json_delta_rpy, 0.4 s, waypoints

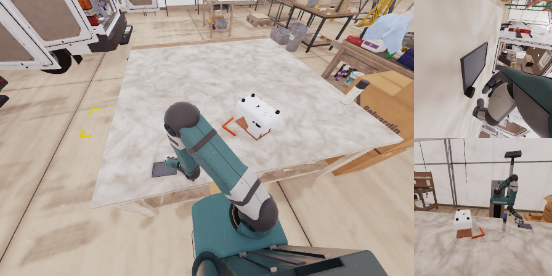R 451 289 42, 82 -5 -57, 5 100 0, 7, tips 18 31 106, 18 63 108, 7 44 74. Base. Camera 13 161 800, 59 -10 -80, -17 -99 0

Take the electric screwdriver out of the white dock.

{"arm": {"position": {"x": 1.4, "y": -1.3, "z": 1.6}, "rotation": {"roll": 3.7, "pitch": 13.8, "yaw": -8.0}, "grip": 0.06, "thumb": {"thumb_x": 0.1, "thumb_y": 0.3, "thumb_z": 0.3}, "index": {"index_x": 0.0, "index_y": -1.0, "index_z": 0.0}, "middle": {"middle_x": 0.0, "middle_y": 0.1, "middle_z": 0.2}}}
